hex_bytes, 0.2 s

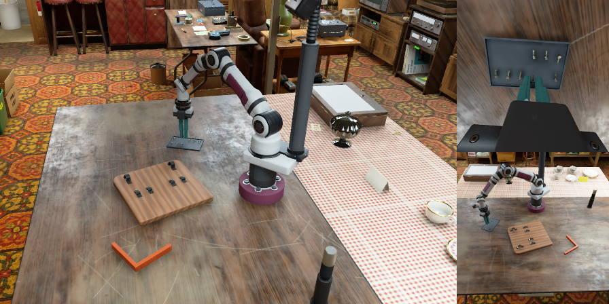R -170 899 1595, 0 100 0, -98 0 21, 8. Camera 932, 2 52 85, 100 -3 0

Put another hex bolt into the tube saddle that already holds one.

84A82673B7F17E581DFEF
